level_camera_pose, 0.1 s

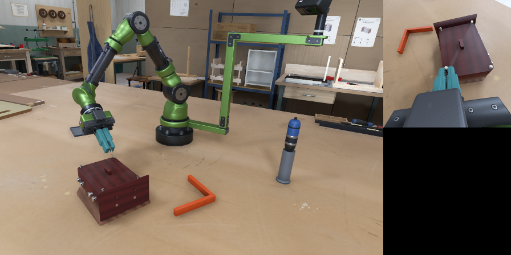R -240 342 713, 53 59 -61, -75 0 -66, 6. Camera 450, 2 35 94, 100 -5 0
R440585428553559439425500434006

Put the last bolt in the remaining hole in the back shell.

R440586429551559438425495434000
